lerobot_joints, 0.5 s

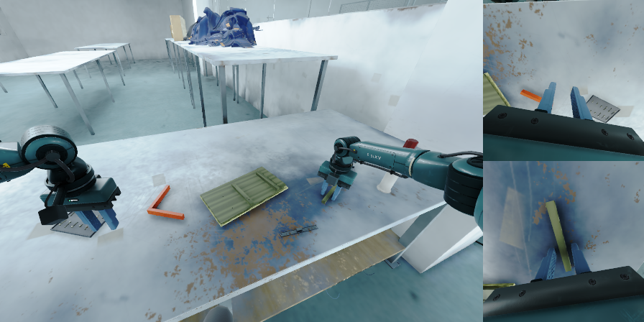R joints 84 42 -105 53 -81 72 60, 577 -391 777, 0 0 -100, -76 -65 0, 30. L joints 92 64 -90 115 -89 91 -130, 412 281 914, 0 0 -100, 0 100 0, 30. Torso joints 332. Base. Camera 117 -9 1277, 82 -8 -57, -10 -99 0
{"right_j1.pos": 83.9, "right_j2.pos": 41.9, "right_j3.pos": -105.3, "right_j4.pos": 52.6, "right_j5.pos": -81.4, "right_j6.pos": 71.8, "right_j7.pos": 59.6, "right_grip.pos": 27, "left_j1.pos": 92.4, "left_j2.pos": 64.1, "left_j3.pos": -90.0, "left_j4.pos": 114.6, "left_j5.pos": -88.8, "left_j6.pos": 91.3, "left_j7.pos": -129.6, "left_grip.pos": 27, "t1.pos": 331.7, "forward.pos": 0.0, "left.pos": 0.0, "turn_left.pos": 0.0}

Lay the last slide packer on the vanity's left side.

{"right_j1.pos": 83.7, "right_j2.pos": 41.8, "right_j3.pos": -105.3, "right_j4.pos": 52.3, "right_j5.pos": -81.4, "right_j6.pos": 71.7, "right_j7.pos": 59.5, "right_grip.pos": 0, "left_j1.pos": 92.4, "left_j2.pos": 64.1, "left_j3.pos": -90.0, "left_j4.pos": 114.5, "left_j5.pos": -88.8, "left_j6.pos": 91.3, "left_j7.pos": -129.6, "left_grip.pos": 27, "t1.pos": 331.7, "forward.pos": 0.0, "left.pos": 0.0, "turn_left.pos": 0.0}
